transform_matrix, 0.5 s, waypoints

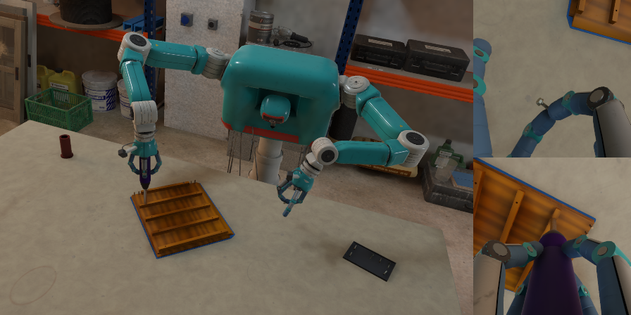R 492 -362 160, 1 1 -100, -94 -35 -1, 29, tips 0 -20 122, 21 0 122, 0 22 122, -21 0 122. L 456 97 135, 22 -41 -88, 8 -89 44, 0, tips 0 5 110, 75 0 122, 0 -5 110, -75 0 122. Base. Camera 1486 69 915, -84 -12 -53, -21 97 12
right matrix: 0.352 -0.936 0.006 0.492 -0.936 -0.351 0.010 -0.362 -0.007 -0.009 -1.000 0.160; gripper: 0.029; thumb: 0.000 -0.020 0.122; index: 0.021 0.000 0.122; middle: 0.000 0.022 0.122; ring: -0.021 0.000 0.122
left matrix: 0.973 0.080 0.217 0.456 0.166 -0.895 -0.414 0.097 0.161 0.439 -0.884 0.135; gripper: 0.000; thumb: 0.000 0.005 0.110; index: 0.075 0.000 0.122; middle: 0.000 -0.005 0.110; ring: -0.075 0.000 0.122
base: 0.000 0.000 0.000

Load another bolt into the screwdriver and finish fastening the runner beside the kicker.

right matrix: 0.344 -0.939 0.005 0.492 -0.939 -0.344 0.010 -0.363 -0.007 -0.008 -1.000 0.156; gripper: 0.014; thumb: 0.001 0.004 0.108; index: -0.013 -0.003 0.100; middle: 0.006 -0.009 0.103; ring: 0.009 -0.003 0.103
left matrix: 0.758 -0.607 0.238 0.391 -0.425 -0.737 -0.526 0.022 0.495 0.297 -0.817 0.120; thumb: 0.000 0.001 0.108; middle: 0.000 0.001 0.105; ring: -0.076 0.000 0.122
